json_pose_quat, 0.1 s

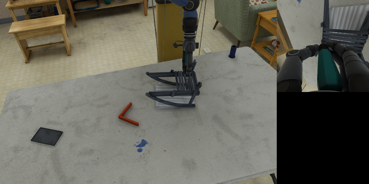R 875 -264 234, 36 -12 -92, -89 23 -38, 18, tips 0 -22 176, 15 17 178, -15 18 178. Base. Camera 1865 -703 1038, -74 11 -66, 21 97 -7
{"arm": {"position": [0.875, -0.264, 0.234], "rotation": [0.110, -0.597, 0.778, -0.161], "gripper": 0.018, "thumb": [0.000, -0.022, 0.176], "index": [0.015, 0.017, 0.178], "middle": [-0.015, 0.018, 0.178]}, "base": [0.000, 0.000, 0.000]}

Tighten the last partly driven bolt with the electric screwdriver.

{"arm": {"position": [0.882, -0.264, 0.244], "rotation": [0.083, -0.602, 0.783, -0.131], "gripper": 0.002, "thumb": [0.000, -0.003, 0.168], "index": [0.015, 0.001, 0.171], "middle": [-0.015, 0.001, 0.171]}}
